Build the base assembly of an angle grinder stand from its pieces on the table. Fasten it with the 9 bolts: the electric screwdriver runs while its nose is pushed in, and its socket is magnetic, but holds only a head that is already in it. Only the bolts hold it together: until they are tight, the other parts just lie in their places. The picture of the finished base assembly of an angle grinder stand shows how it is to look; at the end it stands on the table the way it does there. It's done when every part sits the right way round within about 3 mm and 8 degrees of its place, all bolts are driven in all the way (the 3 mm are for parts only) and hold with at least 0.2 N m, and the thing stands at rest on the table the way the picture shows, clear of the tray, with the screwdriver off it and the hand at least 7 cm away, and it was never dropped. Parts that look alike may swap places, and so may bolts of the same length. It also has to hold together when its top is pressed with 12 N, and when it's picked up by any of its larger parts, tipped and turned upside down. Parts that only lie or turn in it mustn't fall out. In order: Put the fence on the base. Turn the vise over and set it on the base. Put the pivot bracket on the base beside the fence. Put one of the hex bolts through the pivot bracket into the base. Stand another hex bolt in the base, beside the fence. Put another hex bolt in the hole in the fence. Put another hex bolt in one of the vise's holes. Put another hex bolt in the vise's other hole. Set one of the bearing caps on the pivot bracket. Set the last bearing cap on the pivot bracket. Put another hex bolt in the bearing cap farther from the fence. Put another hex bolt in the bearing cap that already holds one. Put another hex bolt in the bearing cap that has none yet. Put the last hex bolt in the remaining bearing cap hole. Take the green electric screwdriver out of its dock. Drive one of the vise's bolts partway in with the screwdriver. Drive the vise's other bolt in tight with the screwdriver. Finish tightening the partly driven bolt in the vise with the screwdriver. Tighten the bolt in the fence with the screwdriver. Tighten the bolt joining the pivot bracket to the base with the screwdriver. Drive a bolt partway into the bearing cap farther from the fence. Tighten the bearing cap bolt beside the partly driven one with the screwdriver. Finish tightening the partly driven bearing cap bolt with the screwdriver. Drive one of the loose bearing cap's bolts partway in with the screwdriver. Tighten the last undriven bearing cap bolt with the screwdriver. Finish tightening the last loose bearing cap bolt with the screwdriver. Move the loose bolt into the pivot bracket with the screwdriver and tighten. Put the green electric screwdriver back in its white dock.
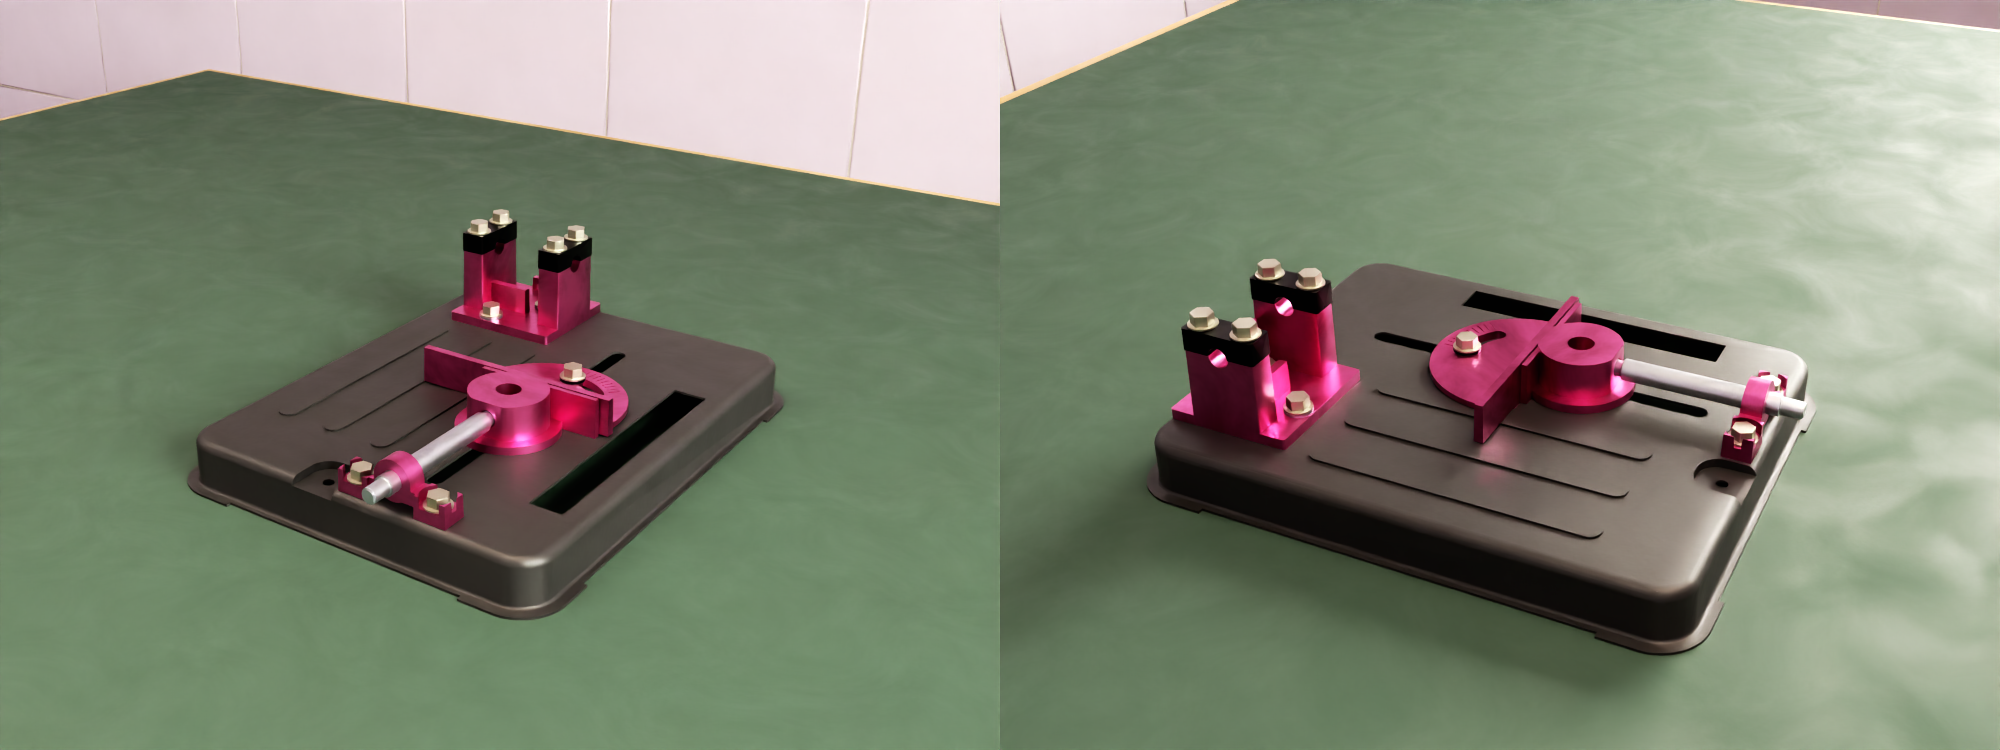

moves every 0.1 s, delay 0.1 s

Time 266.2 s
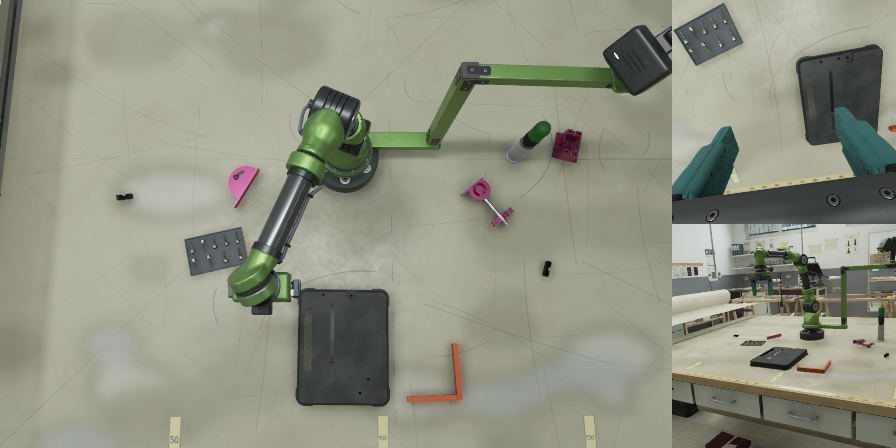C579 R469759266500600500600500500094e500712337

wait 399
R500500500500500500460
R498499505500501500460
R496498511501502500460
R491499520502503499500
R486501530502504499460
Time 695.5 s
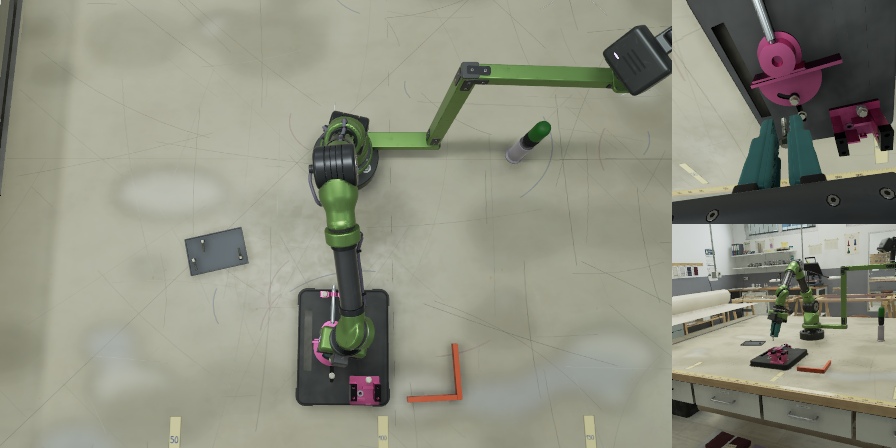C579 R504810232483595475597512481014e502721316

R542502470485503497500
R538504473487503497500
R533508477489503497500
R524509482491502498500
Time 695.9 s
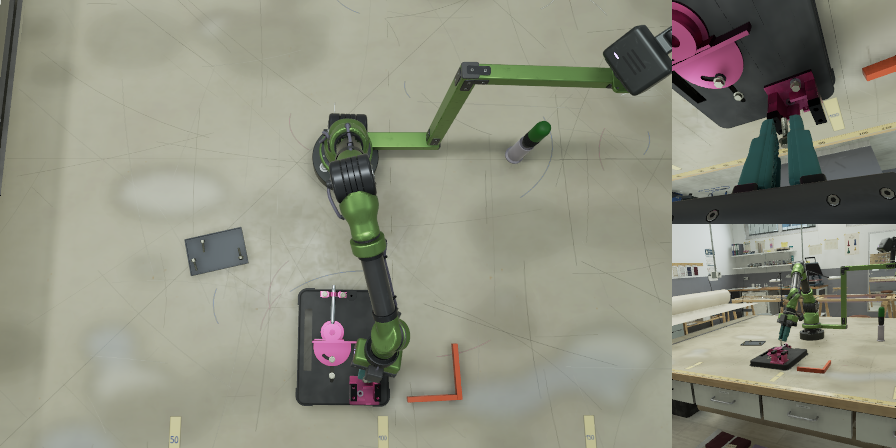C579 R520811222485590459597504475014e508723312

R515508489494501498500
R508505494497500499500
R503503498
hold
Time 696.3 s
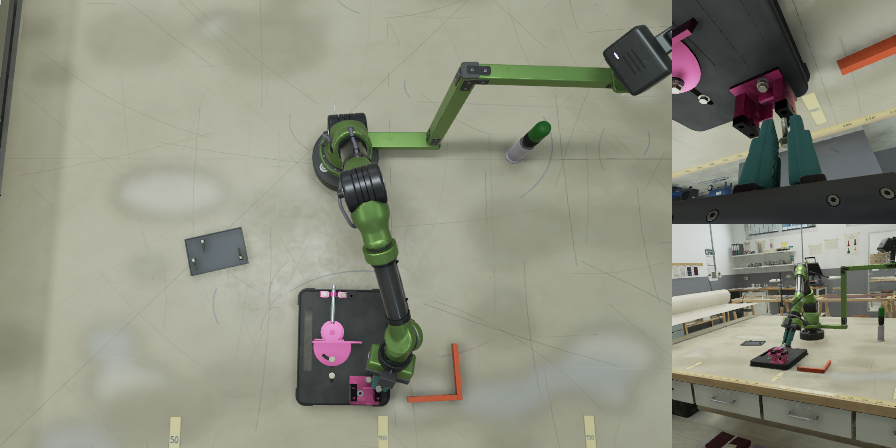C579 R526815217487587452596500474014e513726309

hold
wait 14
R500501500
R500502500
R500503500
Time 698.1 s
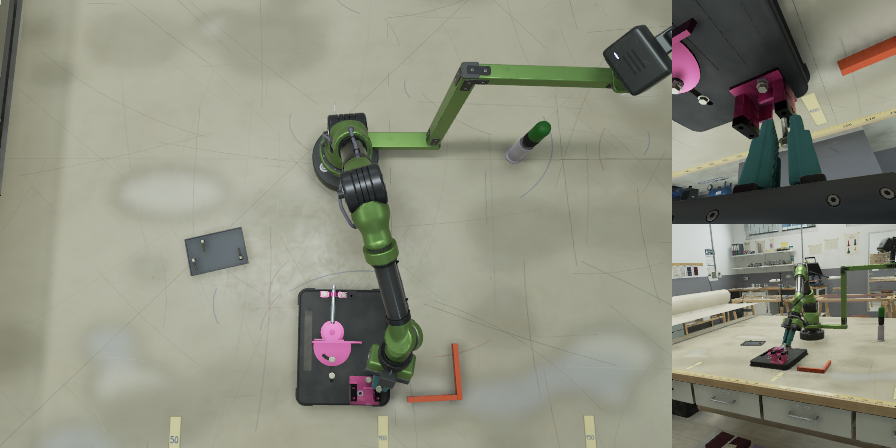C579 R526815217487587452596500474014e513726309

R500504500
R500504500
R500504500
R500504500
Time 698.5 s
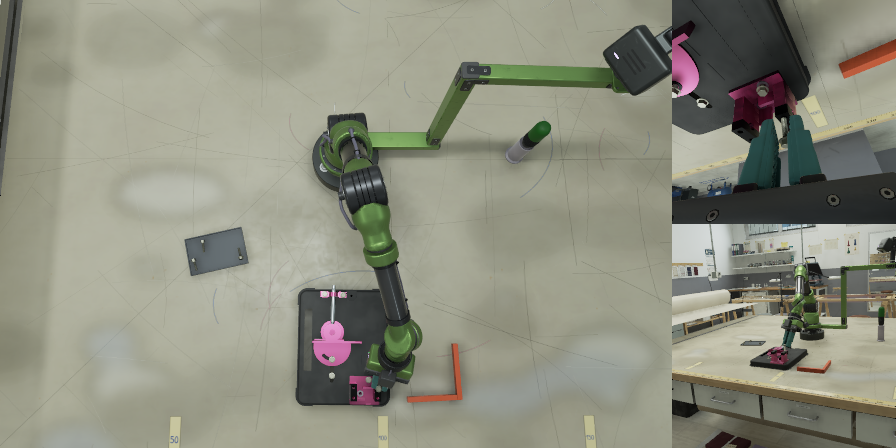C579 R526817217487587452596500474014e513726308

R500504500
R500504500
R500504499
R499504499
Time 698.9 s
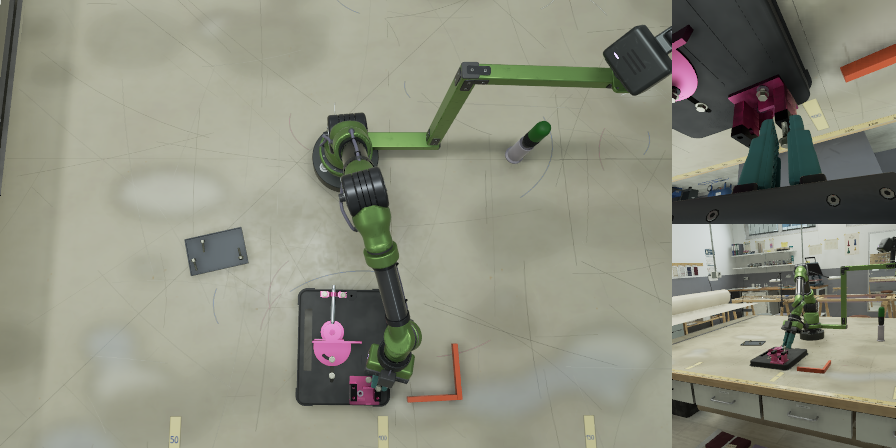C579 R526819217487587452596500474014e513727307

R499503500
R500503500
R500502500
R500501500
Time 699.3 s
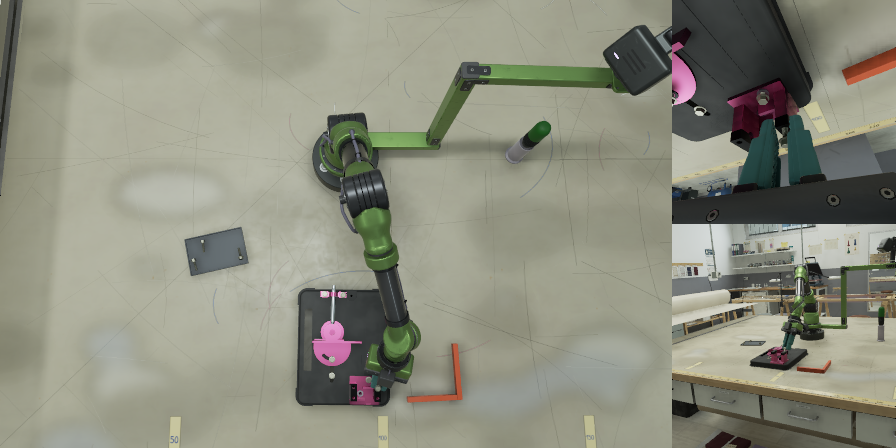C579 R526820217487587452596500474014e513727307

hold
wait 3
Re513499503
hold
R501500500499500500500
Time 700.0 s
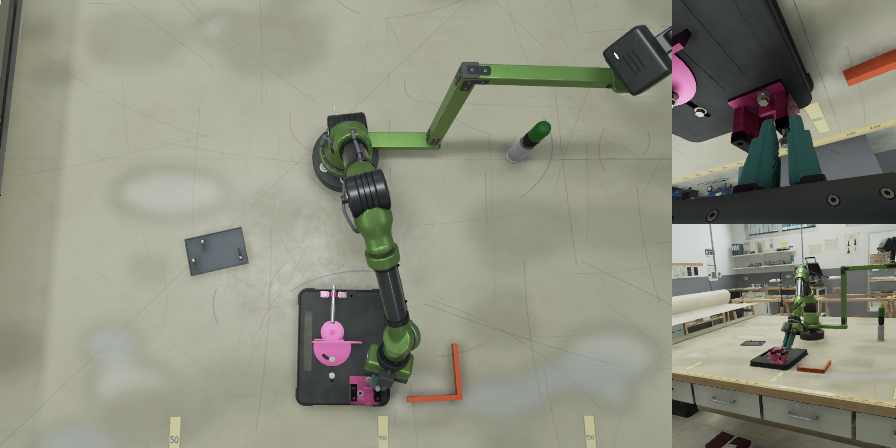C579 R526820217487587452596500474014e516727307

R499500500
hold
hold
hold
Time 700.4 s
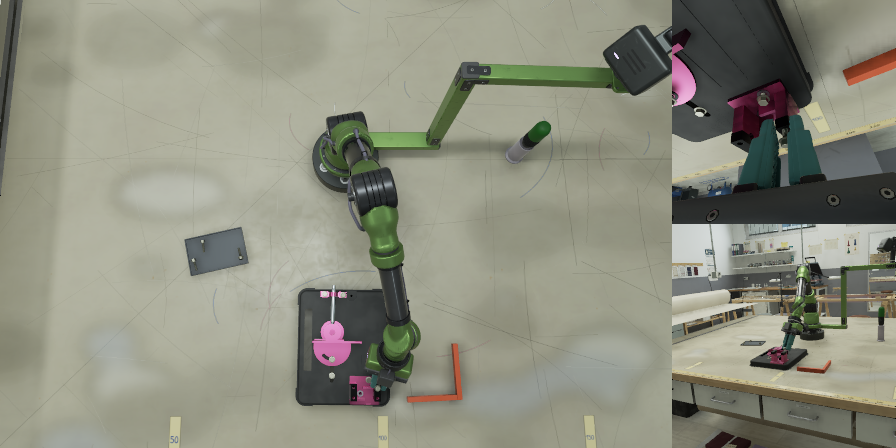C579 R526820217487587452596500474014e517727308

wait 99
R500500500500500500514
R500500500500500500505
hold
hold
hold
hold
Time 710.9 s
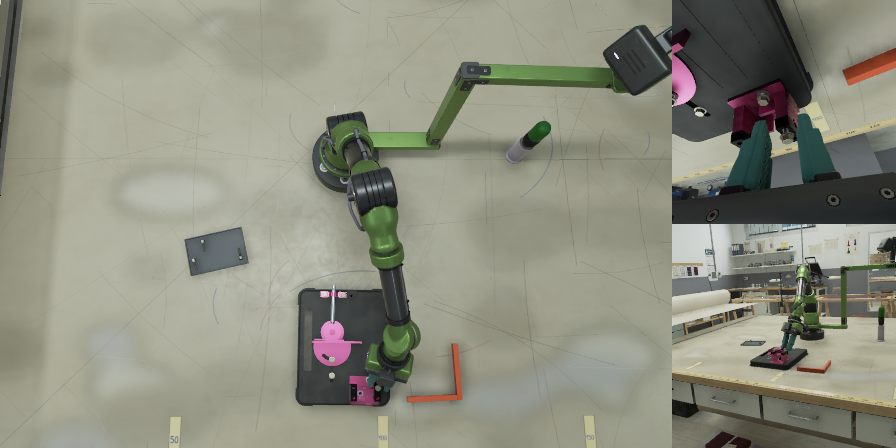C579 R526820217487587452596500474021e517727308

hold
hold
R499498501
R498495503501500500500
R493492508504499500500
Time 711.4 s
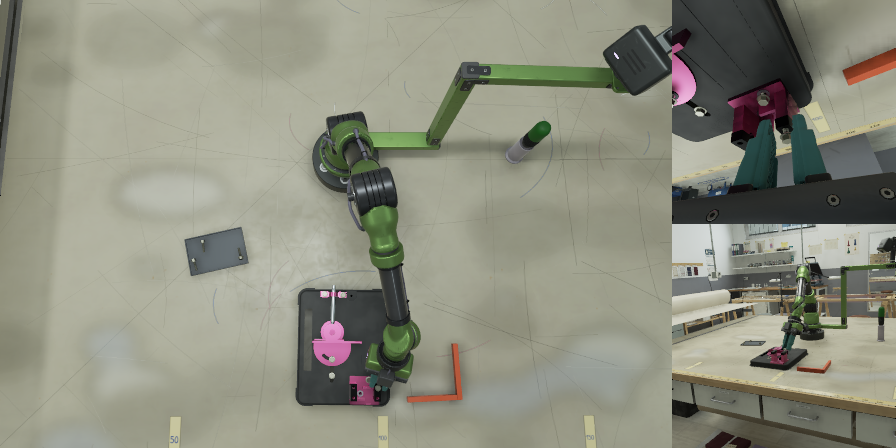C579 R525819218487587452596500474019e516726308

R486490514508498501500
R478489521511496502513
R470491527515495503500
R463494532519494503500
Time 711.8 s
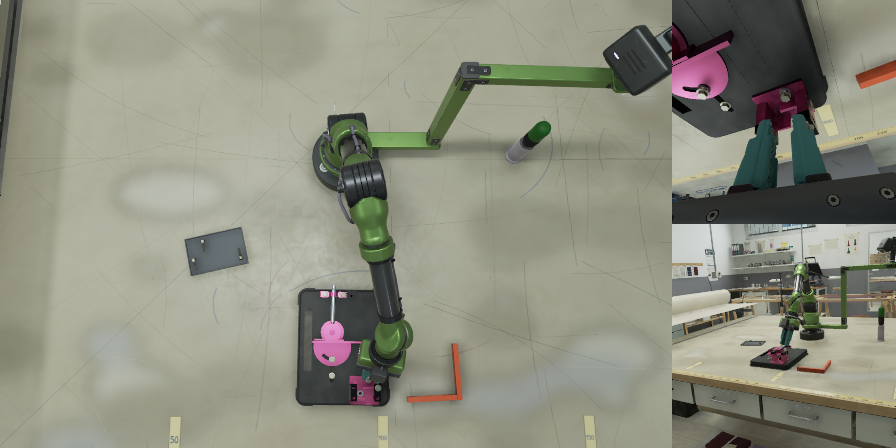C579 R520815223487591460597504477019e511724311

R459497536520493503500
R456499538521493502500
R456502538522493502500
R456503536521492501500
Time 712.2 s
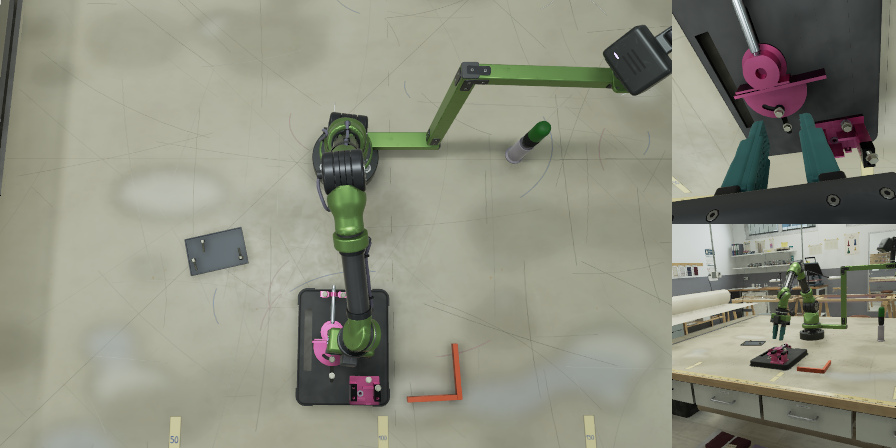C579 R500814241485598491599514491032e501721315

R455503535521492501500
R454503535522493500500
R453504536522493499500
R453505536521493499500
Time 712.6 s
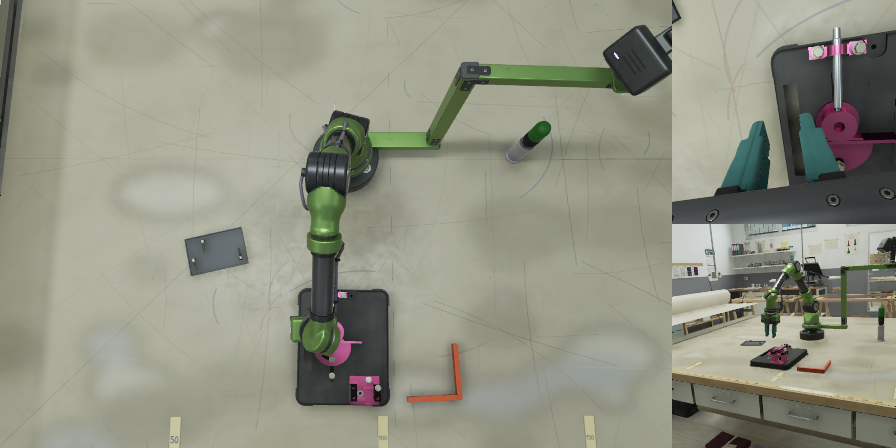C579 R483815254485597517599515506032e496723314

R455505536521493499500
R456506537521493498500
R457509537520493497500
R458512536520494497500
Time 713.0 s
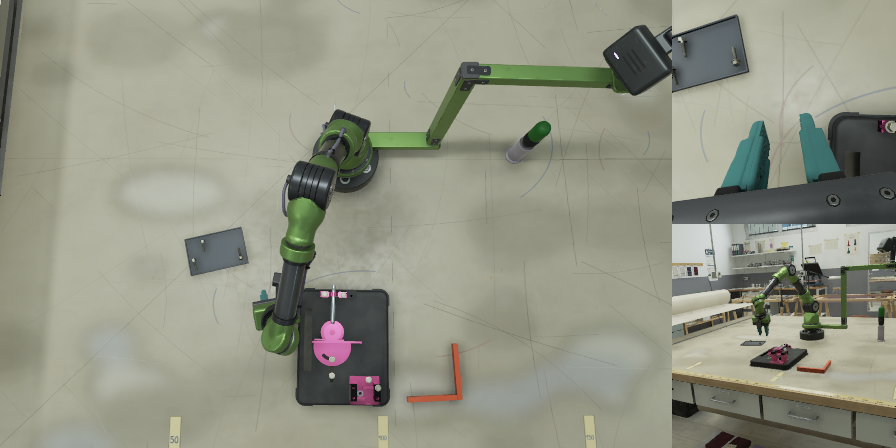C579 R460818272484586548597506522032e488729308

R462515536520495496500
R468518532518495496500e481521487
R475519526515496497500
R483516519511497498500
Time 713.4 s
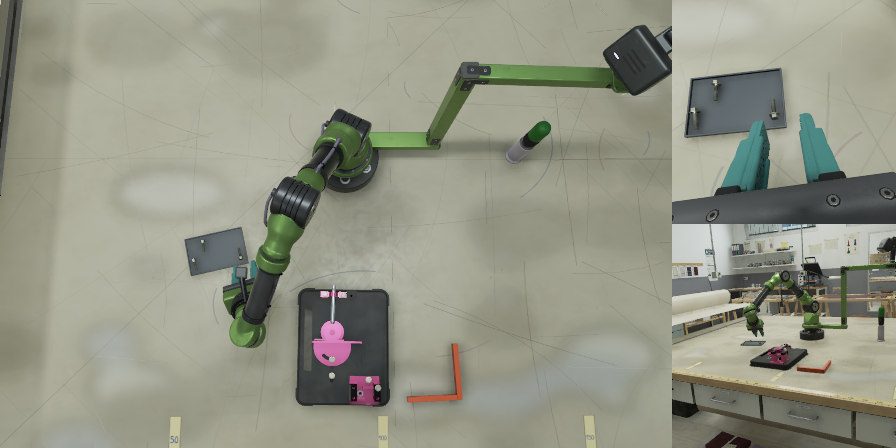C579 R446823286484572567596494528032e481736304

R490512512507498499500
R495508506504499499500
hold
hold
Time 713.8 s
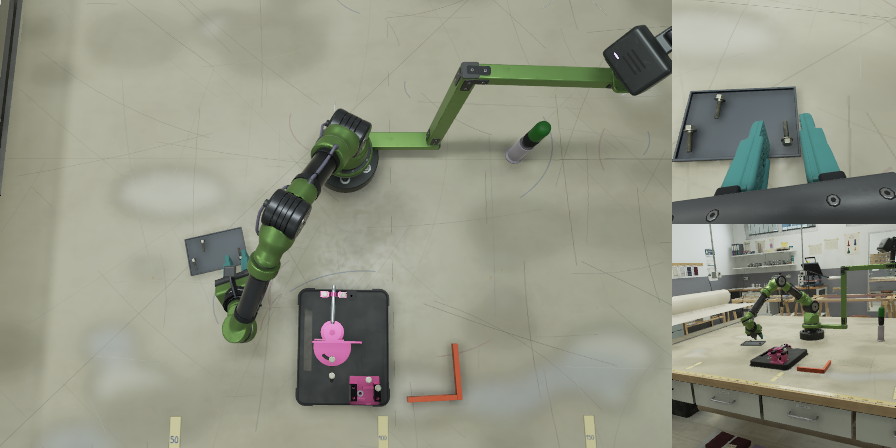C579 R441829292484564575595488530032e478742300

hold
hold
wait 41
R500501500500500500487
R500503501
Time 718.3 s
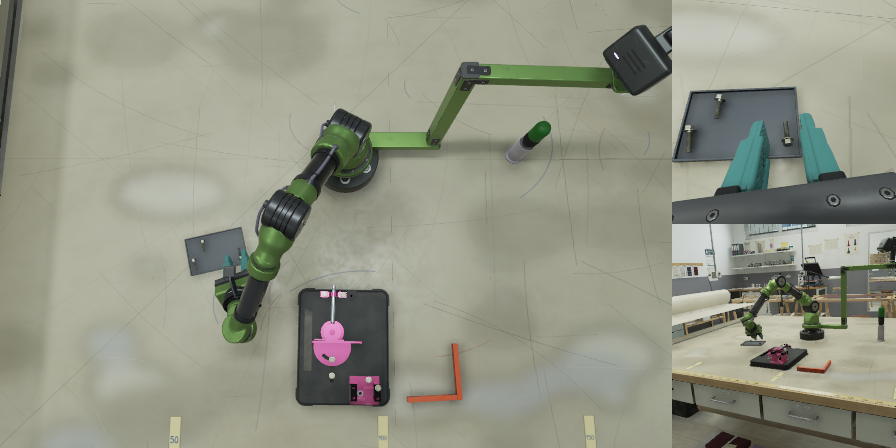C579 R441829292484564575595488530032e478742300

R500507501
R500510502
R500512503
R500512504499500500500
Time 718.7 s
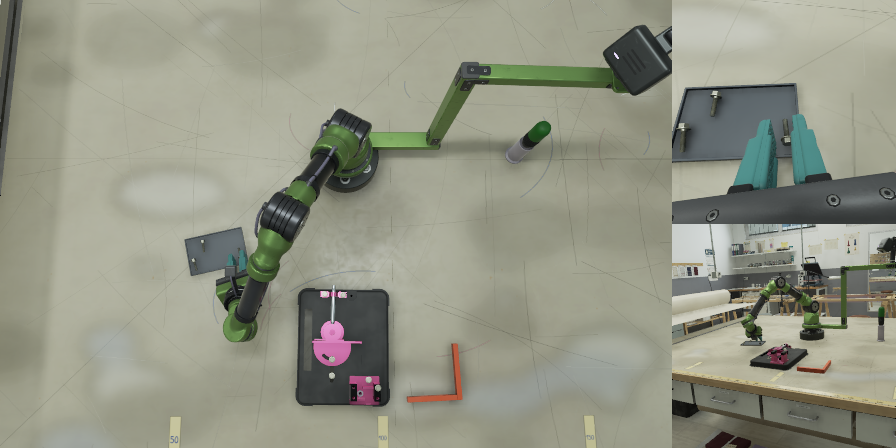C579 R441833293484564575595488530019e477744299

R499511503
R499507502
R500503501
hold
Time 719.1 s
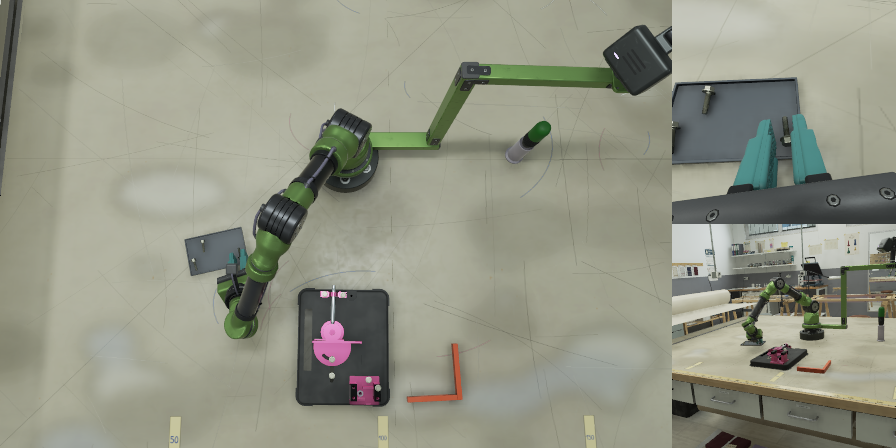C579 R440837294484564575595488530019e476745299

hold
R500500500500500500481
hold
hold
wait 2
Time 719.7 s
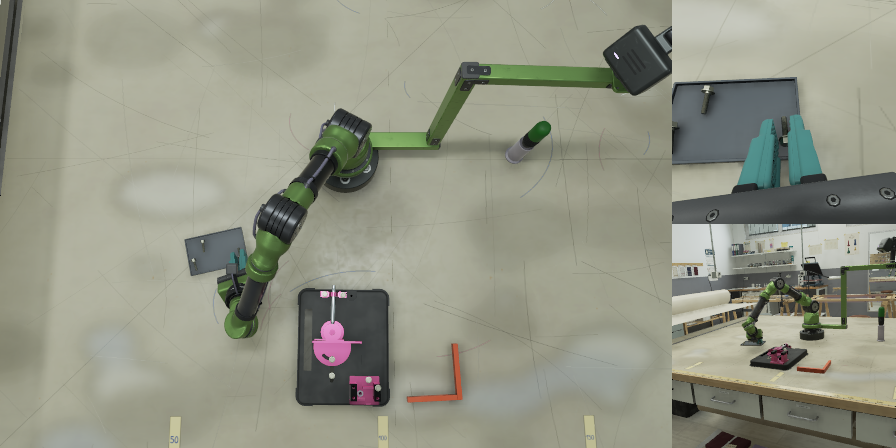C579 R440837294484564575595488530013e476745299

hold
hold
hold
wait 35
R500498500
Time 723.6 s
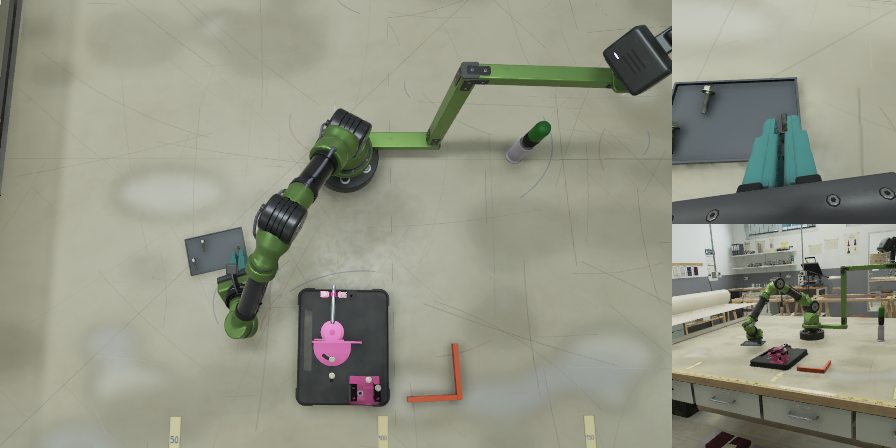C579 R440837294484564575595488530009e476745299

R501495500500500499500
R502489497499499497500
R504482494498498495500
R510475489496497492500
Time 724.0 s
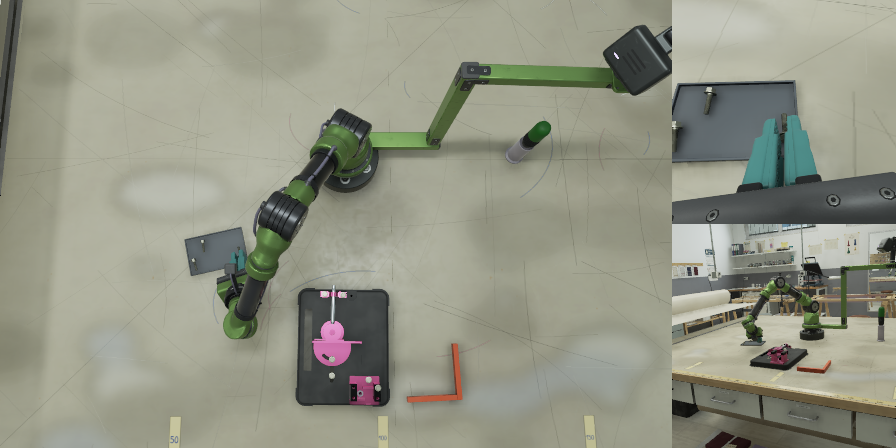C579 R441833293485566574594486531009e477743300

R517471484494495488500
R524471476492493485500
R529475470491493484500
R533480466491492483500
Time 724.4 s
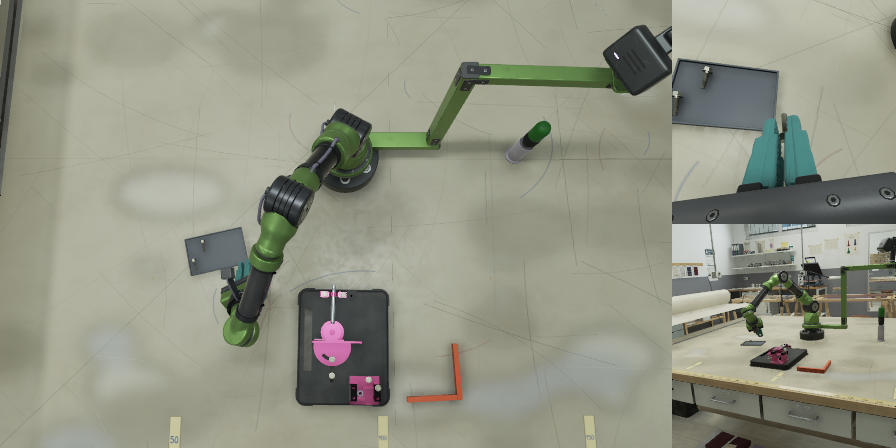C579 R451820282494576564585470543009e481734306

R536486463490491483500
R538489463489491484500
R538491464489491484500
R538492464489490484500
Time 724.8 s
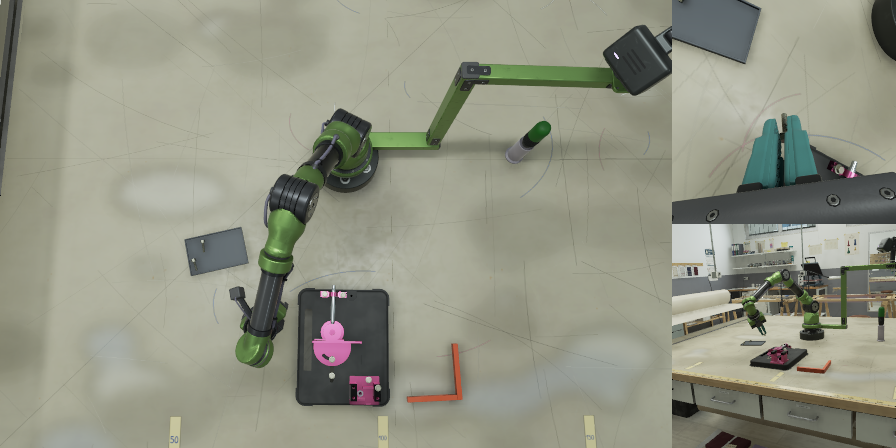C579 R468814266506586551569459560009e483734305

R538493463488490485500
R538494462487490485500
R537494462487490486500
R538495461486490487500
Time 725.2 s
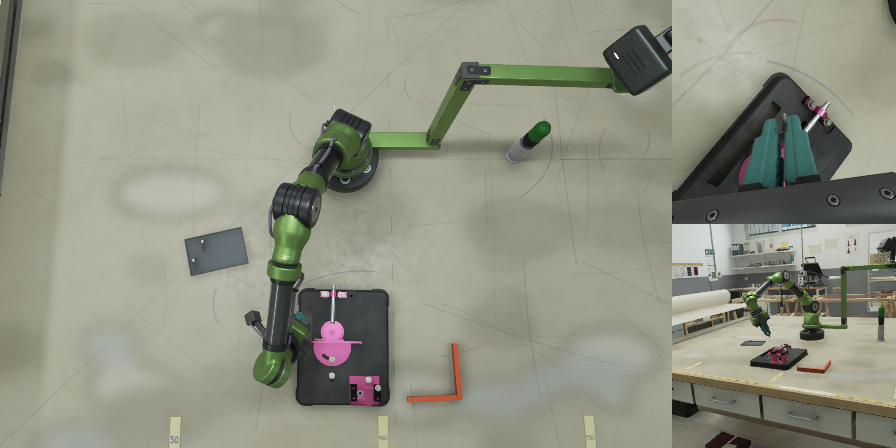C579 R484811250519591537548458577009e484736302

R539497460486490487500
R539499461485489487500
R539500463485489488500
R538500462484490488500
